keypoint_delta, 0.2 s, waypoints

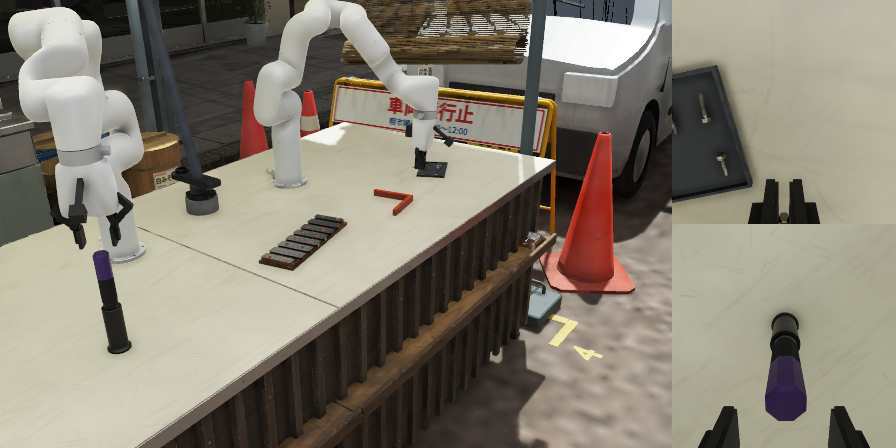R -471 500 1097, 0 100 0, -99 0 -14, 54. L 262 693 2039, -7 100 -4, -41 -6 -91, 6. Camera 757, -1 41 91, 100 3 0

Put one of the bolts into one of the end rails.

R500500500500500500500500499 L455500429470495498476499478
